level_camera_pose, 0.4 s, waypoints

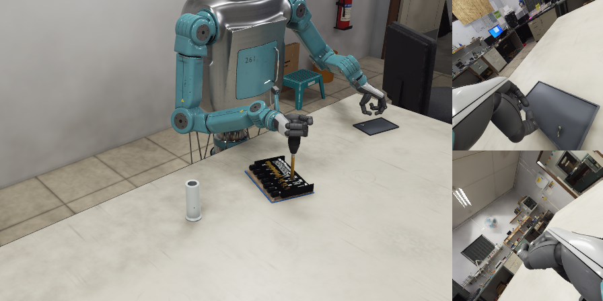R 259 613 1258, 95 -7 -31, -32 -2 -95, 0, tips 36 63 103, 19 35 72, 6 34 71. L 571 794 1733, 3 98 -18, -99 0 -15, 3, tips 18 -34 106, 18 -60 108, 6 -43 74. Base. Camera 823, 0 48 88, 100 0 0
R565653565595493469468498405000t500500500i500500500m500500500 L643699683503598482401500485003t500500500i500500500m500500500 B500500500

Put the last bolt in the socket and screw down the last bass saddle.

R565653565595493469468497405000t498503499i502510485m501511487 L636701689507599485416498445003m500500499
